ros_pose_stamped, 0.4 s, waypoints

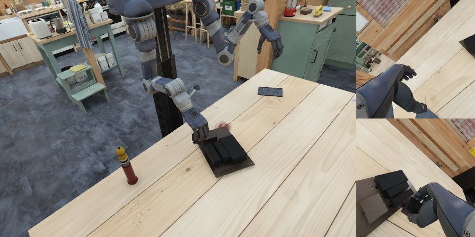R 443 -255 898, -1 0 -100, 100 0 -1, 33, tips 15 20 124, 21 68 126, 4 68 126, -13 68 121, -27 63 109. L 445 269 1083, 0 0 -100, -98 17 0, 82, tips 15 2 124, 21 -95 125, 4 -95 125, -13 -96 122, -28 -96 106. Base. Camera 940 -754 1562, -62 48 -62, 68 72 -12
right_pose: {position: {x: 0.4428, y: -0.2553, z: 0.8985}, orientation: {x: -0.708, y: -0.706, z: 0.003, w: 0.004}}
right_gripper: {position: 0.0329}
right_thumb: {thumb_x: 0.0150, thumb_y: 0.0202, thumb_z: 0.1245}
right_index: {index_x: 0.0212, index_y: 0.0682, index_z: 0.1259}
right_middle: {middle_x: 0.0044, middle_y: 0.0680, middle_z: 0.1255}
right_ring: {ring_x: -0.0126, ring_y: 0.0680, ring_z: 0.1206}
right_little: {little_x: -0.0274, little_y: 0.0632, little_z: 0.1092}
left_pose: {position: {x: 0.4446, y: 0.2691, z: 1.0827}, orientation: {x: 0.643, y: -0.766, z: 0.001, w: 0.000}}
left_gripper: {position: 0.0817}
left_thumb: {thumb_x: 0.0147, thumb_y: 0.0017, thumb_z: 0.1242}
left_index: {index_x: 0.0212, index_y: -0.0949, index_z: 0.1251}
left_middle: {middle_x: 0.0041, middle_y: -0.0952, middle_z: 0.1254}
left_ring: {ring_x: -0.0129, ring_y: -0.0956, ring_z: 0.1220}
left_little: {little_x: -0.0276, little_y: -0.0963, little_z: 0.1065}
base: {forward: 0.0000, left: 0.0000, turn_left: 0.000}

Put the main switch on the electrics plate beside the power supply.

right_pose: {position: {x: 0.4450, y: -0.2194, z: 0.8903}, orientation: {x: -0.844, y: -0.537, z: 0.003, w: 0.001}}
right_gripper: {position: 0.0177}
right_thumb: {thumb_x: 0.0160, thumb_y: 0.0502, thumb_z: 0.1155}
right_index: {index_x: 0.0204, index_y: 0.0513, index_z: 0.1209}
right_middle: {middle_x: 0.0045, middle_y: 0.0575, middle_z: 0.1218}
right_ring: {ring_x: -0.0124, ring_y: 0.0649, ring_z: 0.1197}
right_little: {little_x: -0.0274, little_y: 0.0637, little_z: 0.1093}
left_pose: {position: {x: 0.4447, y: 0.2690, z: 1.0827}, orientation: {x: 0.643, y: -0.766, z: 0.001, w: 0.000}}
left_gripper: {position: 0.0821}
left_index: {index_x: 0.0205, index_y: -0.0956, index_z: 0.1250}
left_middle: {middle_x: 0.0036, middle_y: -0.0949, middle_z: 0.1254}
left_ring: {ring_x: -0.0129, ring_y: -0.0954, ring_z: 0.1220}
left_little: {little_x: -0.0278, little_y: -0.0960, little_z: 0.1065}
base: {forward: 0.0001, left: 0.0002, turn_left: 0.000}
